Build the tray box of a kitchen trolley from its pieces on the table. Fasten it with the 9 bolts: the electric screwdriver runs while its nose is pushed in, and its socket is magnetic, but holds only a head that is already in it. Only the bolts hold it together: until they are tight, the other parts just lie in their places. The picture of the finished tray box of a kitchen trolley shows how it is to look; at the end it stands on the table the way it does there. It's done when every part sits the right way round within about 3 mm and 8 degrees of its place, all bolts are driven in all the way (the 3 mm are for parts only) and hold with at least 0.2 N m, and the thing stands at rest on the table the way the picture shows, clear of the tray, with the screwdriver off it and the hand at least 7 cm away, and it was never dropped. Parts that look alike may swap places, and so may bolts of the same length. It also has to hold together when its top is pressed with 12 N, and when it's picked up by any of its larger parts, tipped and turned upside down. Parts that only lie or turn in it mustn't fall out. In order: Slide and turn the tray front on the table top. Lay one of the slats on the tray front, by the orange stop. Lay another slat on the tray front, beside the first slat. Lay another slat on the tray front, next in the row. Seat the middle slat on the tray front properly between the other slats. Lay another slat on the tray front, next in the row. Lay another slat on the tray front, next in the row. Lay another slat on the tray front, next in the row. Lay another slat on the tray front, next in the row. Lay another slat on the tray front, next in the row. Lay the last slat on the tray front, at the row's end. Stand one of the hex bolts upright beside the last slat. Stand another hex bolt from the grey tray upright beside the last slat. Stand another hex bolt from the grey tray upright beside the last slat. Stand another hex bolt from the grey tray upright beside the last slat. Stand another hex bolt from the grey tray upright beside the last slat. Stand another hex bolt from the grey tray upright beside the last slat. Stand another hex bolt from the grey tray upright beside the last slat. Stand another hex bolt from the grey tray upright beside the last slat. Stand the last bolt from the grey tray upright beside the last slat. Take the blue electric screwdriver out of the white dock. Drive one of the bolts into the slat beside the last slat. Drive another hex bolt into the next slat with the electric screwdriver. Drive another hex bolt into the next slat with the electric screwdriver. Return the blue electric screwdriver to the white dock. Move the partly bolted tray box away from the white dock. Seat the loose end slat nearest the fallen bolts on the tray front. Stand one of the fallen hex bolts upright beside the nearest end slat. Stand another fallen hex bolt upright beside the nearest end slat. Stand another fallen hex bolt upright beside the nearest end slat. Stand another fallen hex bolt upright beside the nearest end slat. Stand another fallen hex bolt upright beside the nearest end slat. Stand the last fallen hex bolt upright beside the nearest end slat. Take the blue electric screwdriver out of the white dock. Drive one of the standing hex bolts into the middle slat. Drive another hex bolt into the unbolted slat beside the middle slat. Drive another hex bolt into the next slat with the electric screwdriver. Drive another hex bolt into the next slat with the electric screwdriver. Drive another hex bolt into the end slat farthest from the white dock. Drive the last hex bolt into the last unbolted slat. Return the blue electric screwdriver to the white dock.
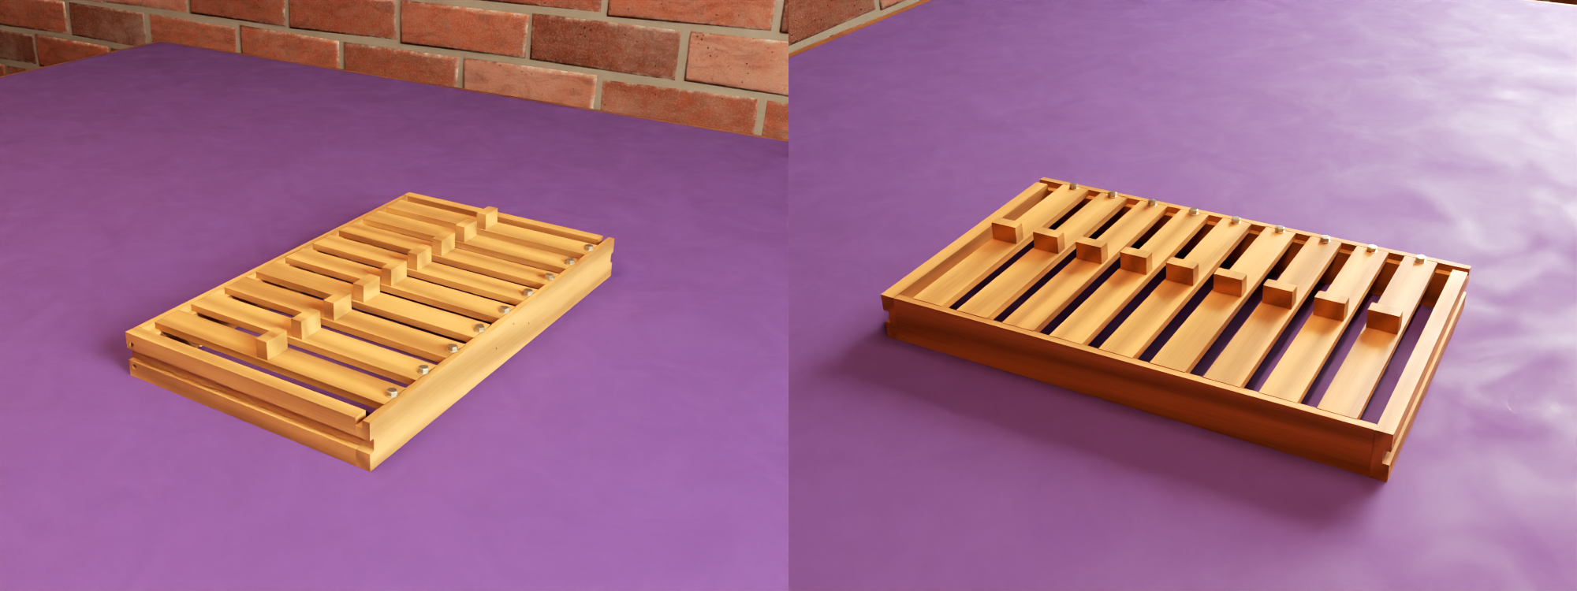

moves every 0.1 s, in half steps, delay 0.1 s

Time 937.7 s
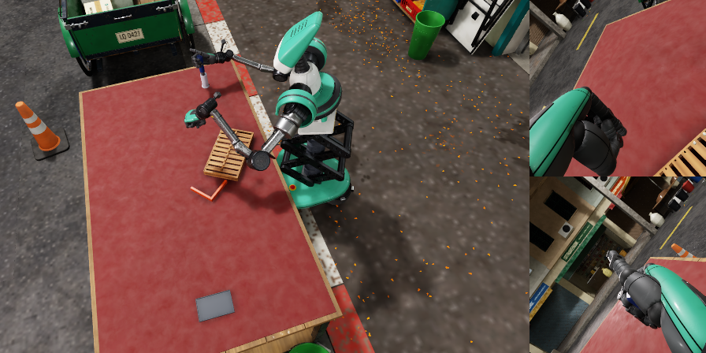C555 R398844676455490411412492546000t567594580i522545580m505538575r488534566l472542573e521879700 L415838554501600500589500455000t521456581i517452625m507457574r490460566l478461559e489845509

R502506499
R500498500
hold
hold
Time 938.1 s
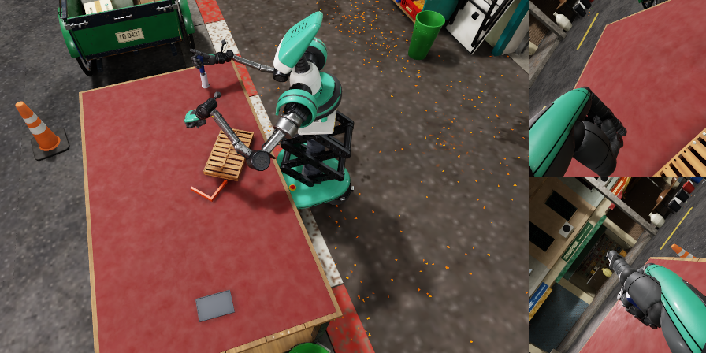C555 R398844676455491411412492546000t567594580i522545580m505538575r488534566l472542573e521879700 L416838554500600500589500455000t521456581i517452625m507457574r490460566l478461559e489845509

Ri500499496
hold
hold
hold
R502498499i500500498m500502497r500501499l500501500
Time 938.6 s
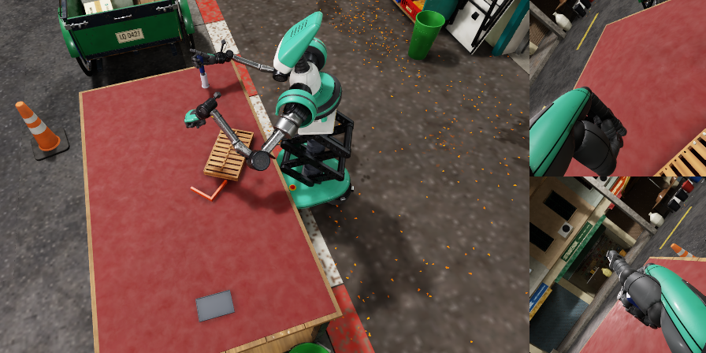C555 R398844677455490411412492546000t567594580i522544580m505538575r488533566l472542573e521879700 L415838554500600500589500455000t521456581i517452625m507457574r490460566l478461559e489845509

Ri500505507m500509513r500508516l500507506
Ri500520519m500530530r499527533l498518515
Ri501533521m500542532r499538535l499520515
Ri501527513m500530519r498533521l498518510
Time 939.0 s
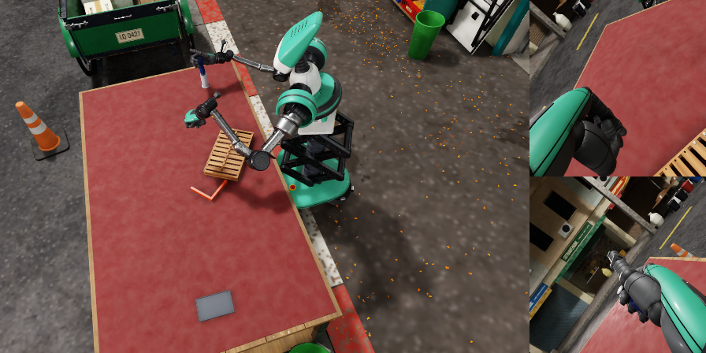C555 R398844677455490411412492546000t565595580i522557595m505556599r488549592l471554585e521879700 L416838554500600500589500455000t521456581i517452625m507457574r490460566l478461559e489845509

Ri501516506m500515506r499521507l498510504
Ri501506502m500508501l498505501
hold
hold
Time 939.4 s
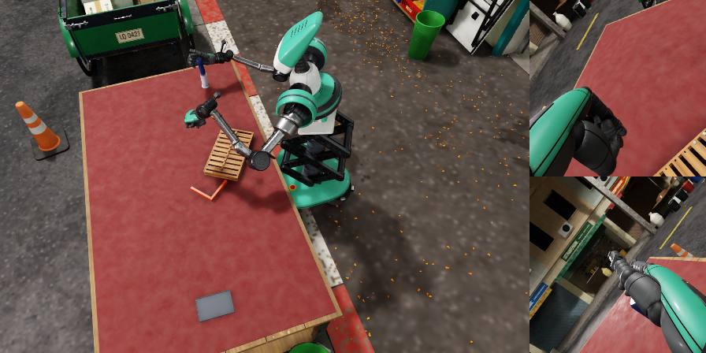C555 R398844676455491411412492546000t564596580i523580605m505582611r487578605l469568591e521879700 L416838554500600500589500455000t521456581i517452625m507457574r490460566l478461559e489845509

hold
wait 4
R499498503
R499498505
R496498509
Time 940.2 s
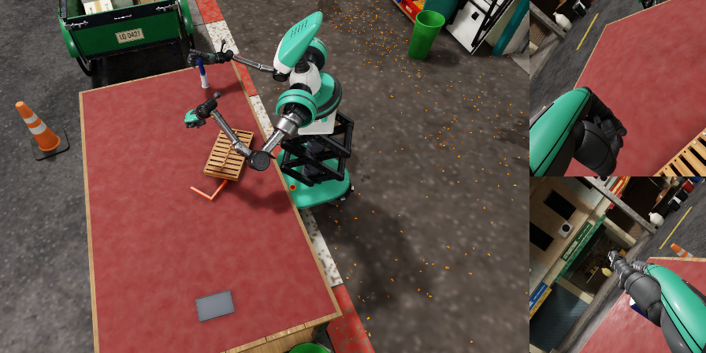C555 R398844677455491411412492546000t564596580i523580605m505584611r487578605l468568591e521879700 L416838554500600500589500455000t521456581i517452625m507457574r490460566l478461559e489845509

R492498514
R486498520
R482498524
R479498531
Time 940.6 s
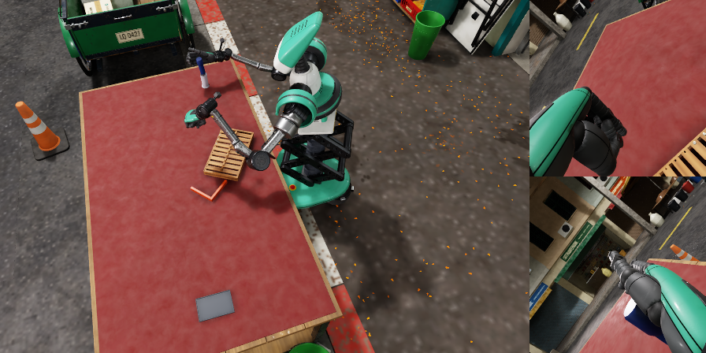C555 R395844680455491411412492546000t564596580i523580605m505584611r487578605l468568591e519878701 L416838554500600500589500455000t521456581i517452625m507457574r490460566l478461559e489845509

R476498539
R471498547
R466498552
R466498552
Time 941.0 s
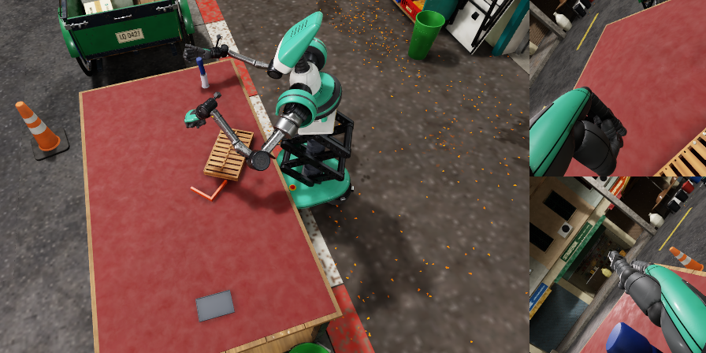C555 R389843689455491411411492546000t564596580i523580605m505584611r487578605l468568591e513873701 L416838554500600500589500455000t521456581i517452625m507457574r490460566l478461559e489845509

R469500546500500500500
R476498535
R485498522
R493498511
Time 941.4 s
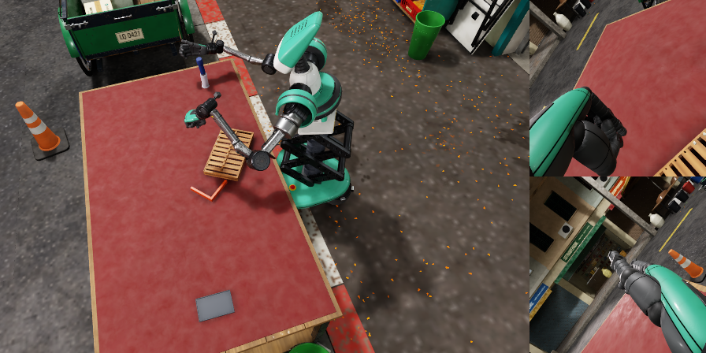C555 R383843698455490411411492545000t564596580i523580605m505584611r487578605l468568591e505865701 L415838554500600500589500455000t521456581i517452625m507457574r490460566l478461559e489845509

R498498504
hold
hold
hold
hold
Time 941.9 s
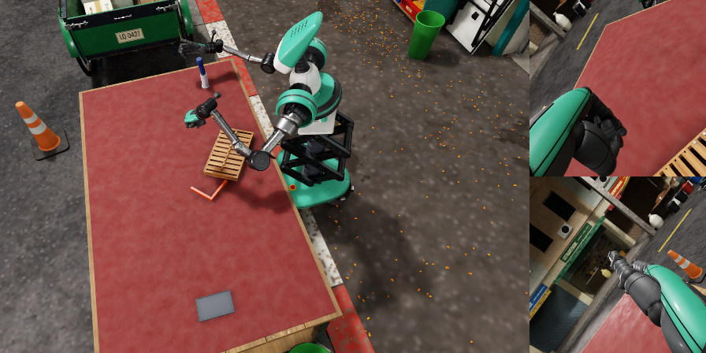C555 R382843699455491411411492546000t564596580i523580605m505584611r487578605l468568591e504863701 L416838554500600500589500455000t521456581i517452625m507457574r490460566l478461559e489845509

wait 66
R503498501
R510496506500502500500
R522492510500506500500
R539486519499508498500
R554480529501512497500
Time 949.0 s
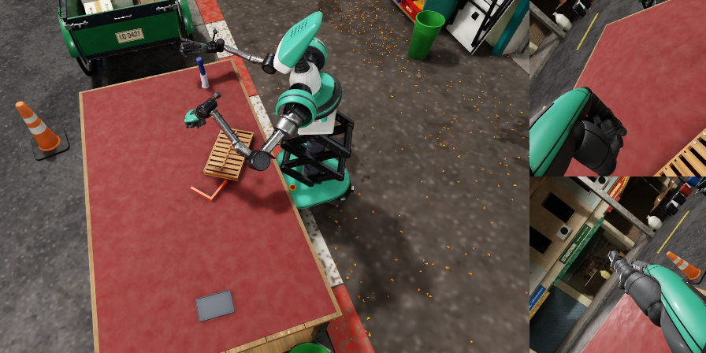C555 R385842700453491412412492548000t564596580i523580605m505584611r487578605l468568591e506866702 L415838554501600500589500455000t521456581i517452625m507457574r490460566l478461559e489845509

R569474539501516497500
R580472542501518497500
R585470543499518498500
R584468546499518498500
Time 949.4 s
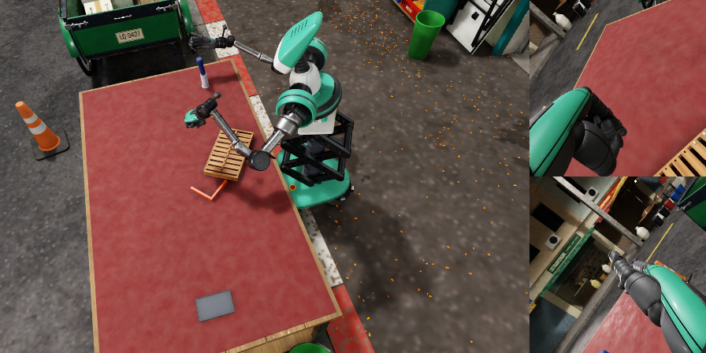C555 R398838708443493418418494558000t564596580i523580605m505584611r487578605l468568591e522873711 L416838554501600500589500455000t521456581i517452625m507457574r490460566l478461559e489845509

R584468546501518497500e587498547
R583466544501518497500
R583466544501518497500
R582470545501518497500
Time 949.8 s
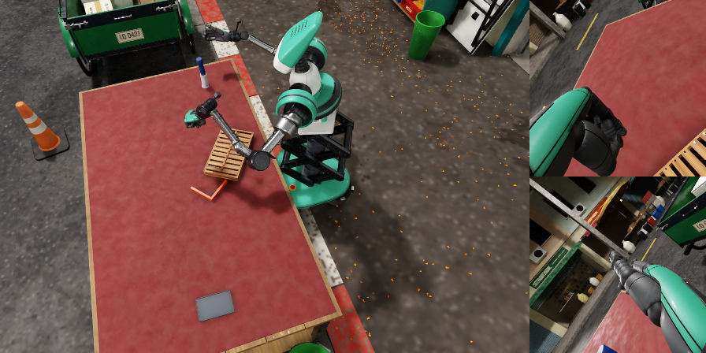C555 R416831718431494427428495569000t564596580i523580605m505584611r487578605l468568591e541874721 L416838554500600500589500455000t521456581i517452625m507457574r490460566l478461559e489845509

R572474541501516497500
R562478536499512498500
R545484525499508498500
R526490517499506498500
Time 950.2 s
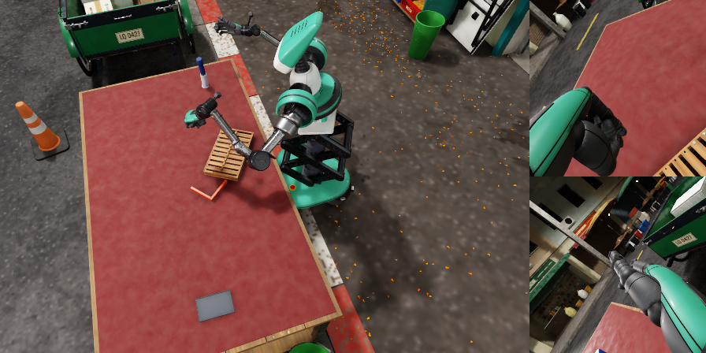C555 R432825727423496436436496577000t564596580i523580605m505584611r487578605l468568591e554874723 L416838554500600500589500455000t521456581i517452625m507457574r490460566l478461559e489845509

R511494512
hold
R501500502
hold
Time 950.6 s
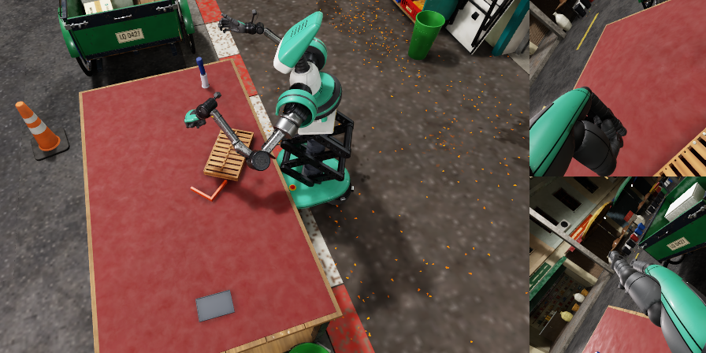C555 R435824729421496438438497579000t564596580i523580605m505584611r487578605l468568591e557874722 L416838554500600500589500455000t521456581i517452625m507457574r490460566l478461559e489845509

hold
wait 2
B501497503
B504489514
B509476529
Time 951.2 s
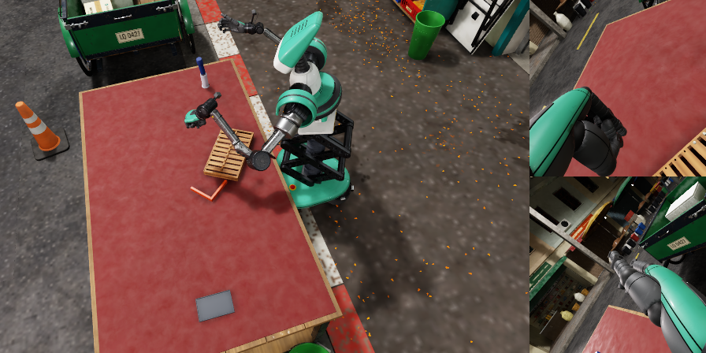C555 R434824729422496438438497578000t564596580i523580605m505584611r487578605l468568591e556874723 L416838553500600500590500455000t521456581i517452625m507457574r490460566l478461559e489845509

B514463543
B518454555
R499504505500500500500 B521448563
B522445567
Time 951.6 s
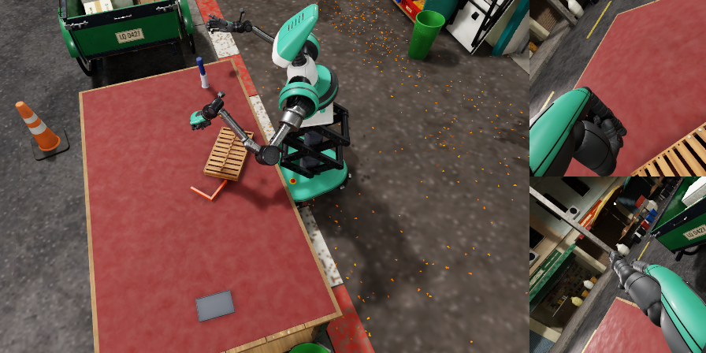C555 R416824728431496427427497569000t564596580i523580605m505584611r487578605l468568591e540875736 L422838551500600500595500468000t521456581i517452625m507457574r490460566l478461559e500845515

B521446566
B520451560
R500498500 B517458551
B512469538
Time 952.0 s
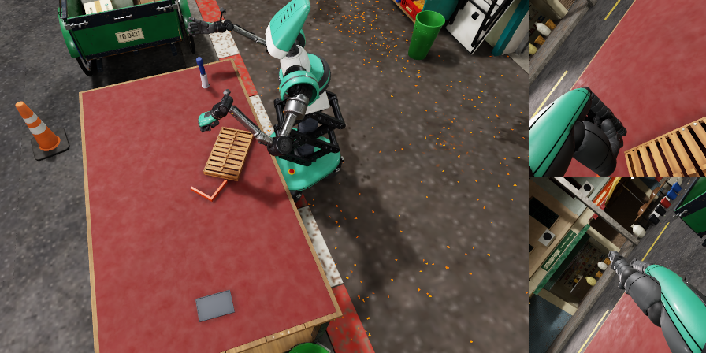C555 R392824721446496416416497554000t564596580i523580605m505584611r487578605l468568591e512875753 L431837549500600500599500487000t521456581i517452625m507457574r490460566l478461559e514845529

B506482522
B502491510
B499488513
B498478525
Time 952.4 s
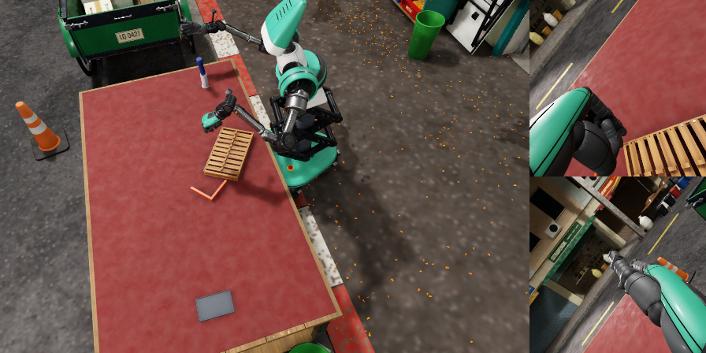C555 R384824717452496413413497548000t564596580i523580605m505584611r487578605l468568591e499874758 L435838548500600500600500493000t521456581i517452625m507457574r490460566l478461559e519845535

B499465539
B499455549
B499449558
B499446562
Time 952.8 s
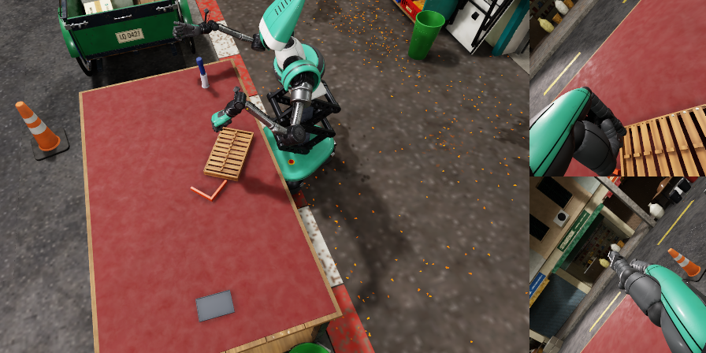C555 R375824712463496407407497537000t564596580i523580605m505584611r487578605l468568591e487874766 L447838551500600500600500506000t521456581i517452625m507457574r490460566l478461559e531845546

B499445563
B499448560
B499454553
B499463542
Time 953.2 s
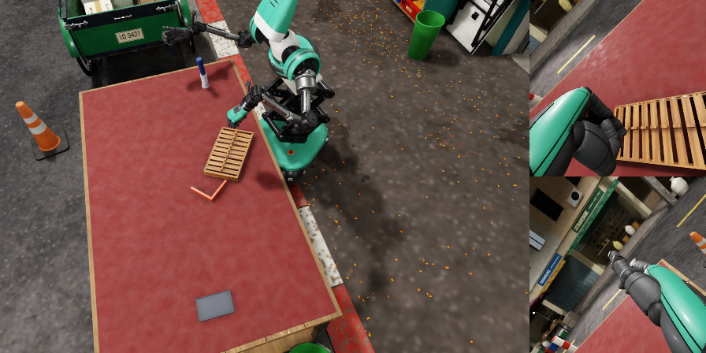C555 R364824702481496402402497519000t564596580i523580605m505584611r487578605l468568591e463874775 L464837556500600500597500524000t521456581i517452625m507457574r490460566l478461559e548845567

B499474530
B500487515
hold
hold
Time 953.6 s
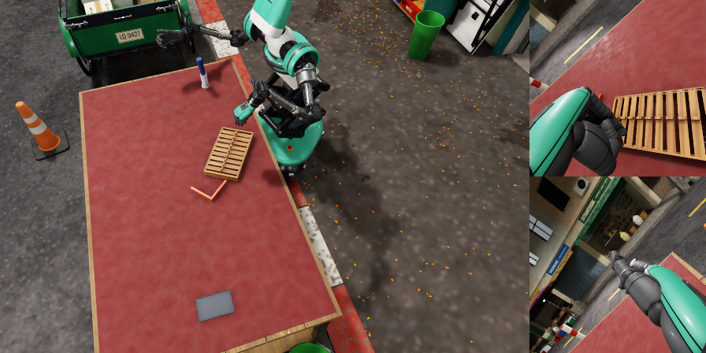C555 R360824697488496401401497512000t564596580i523580605m505584611r487578605l468568591e451874778 L470837559500600500595500531000t521456581i517452625m507457574r490460566l478461559e554845579

hold
hold
hold
hold
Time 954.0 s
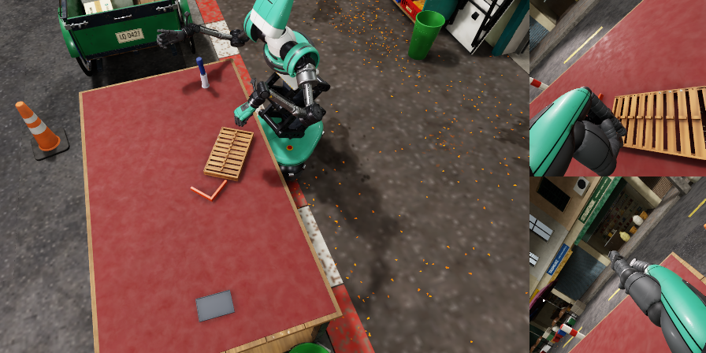C555 R360824697488496401401497512000t564596580i523580605m505584611r487578605l468568591e451874778 L470838559500600500595500531000t521456581i517452625m507457574r490460566l478461559e554845578

hold
hold
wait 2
Li500499500
Lt500499509i499490503
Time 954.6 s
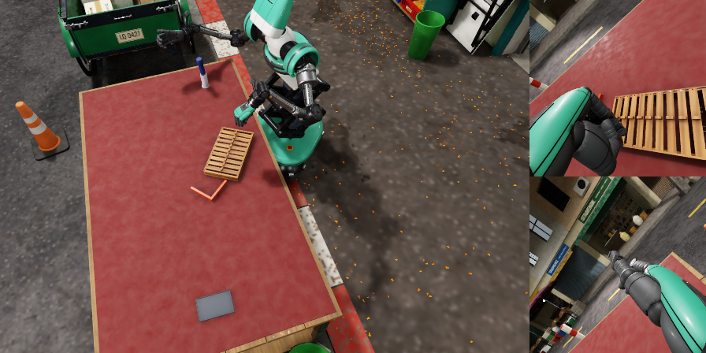C555 R360824697488496401401497512000t564596580i523580605m505584611r487578605l468568591e451874778 L470838559500600500595500531000t521456581i517452625m507457574r490460566l478461559e554845578

Lt498510531i497473504
Lt494535542i497453501
Lt495554530i499454497l501500500
Lt497545511i500470496
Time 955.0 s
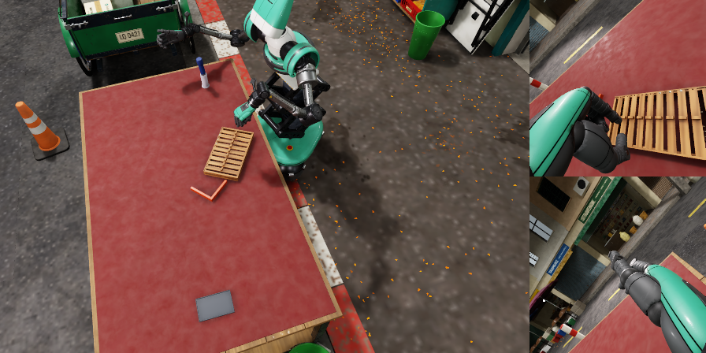C555 R360824697488496401401497512000t564596580i523580605m505584611r487578605l468568591e451874778 L470838559500600500595500531023t516477620i514419629m507457574r490460566l478461559e554845578

Lt500520501i501482496
Lt500507499
Lt500503499
Lt500503499i500497499
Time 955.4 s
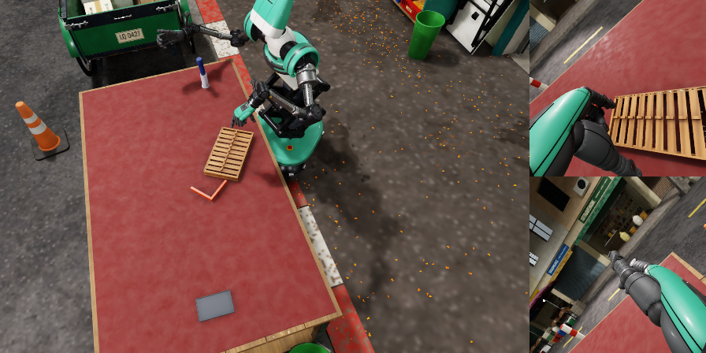C555 R360824697488496401401497512000t564596580i523580605m505584611r487578605l468568591e451874778 L470838559500600500595500531068t515510624i515396624m507457574r490460566l479461559e554845578

L498504501500502500500t500493501i500507501
L492514502500506500500t500487501i500512501
L484530505499514503500t500485501i500512501
L475546505499522503500t500489500i500511500
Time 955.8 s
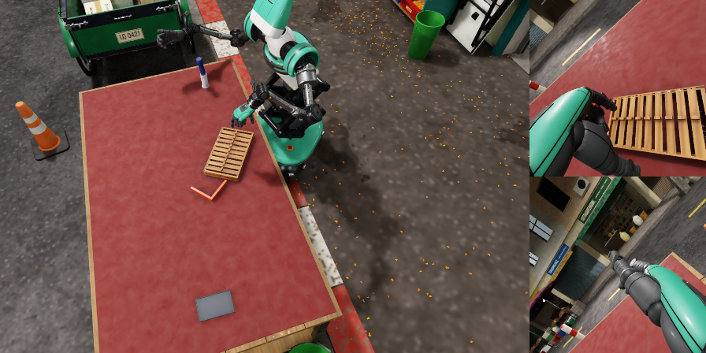C555 R360824697488496401401497512000t564596580i523580605m505584611r487578605l468568591e451874778 L469840559500600500596500528055t515501625i515406625m507457574r490460566l479461559e554846579

L467560507499528503500t500489500i500512500
L461570509500530504500t500488500i500511500
L459574510500532504500t500489500i500512500
L461574509499534505500t500490500i500512500
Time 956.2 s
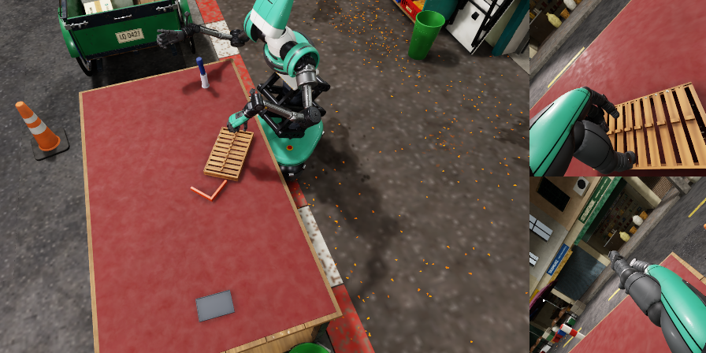C555 R360824697488496401401497512000t564596580i523580605m505584611r487578605l468568591e451874778 L461854561498600501600502507033t515487625i515420626m507457574r490460566l479461559e553851581

L461570509499532505500t500491500i500512500
L463566508500530504500t500491500i500505500
L469554506500524504500t500499500i500503500
L480536505499516503500t500497499i500506499m499500499r500500499
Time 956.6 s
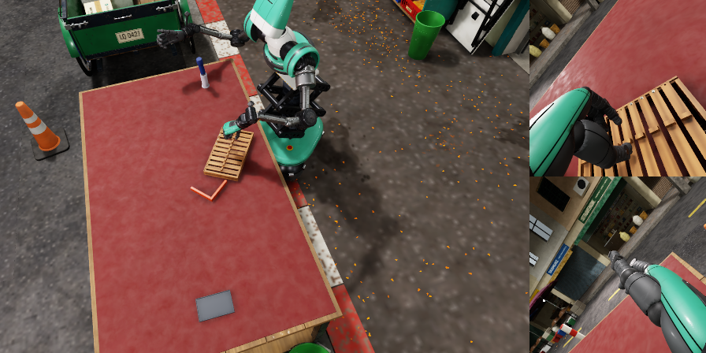C555 R360824697488496401401497512000t564596580i523580605m505584611r487578605l468568591e451874778 L453869562495600501598506483016t515476625i516432626m507457574r490460566l479461559e548858583

L490520503500508500500t501492498i501512497m500500497r500500497l500500498
Lt501486497i502516496m500500497l501500497
Lt501488497m500500497r500500497
Lt500492498i500505498m500500497r500500497l501499497
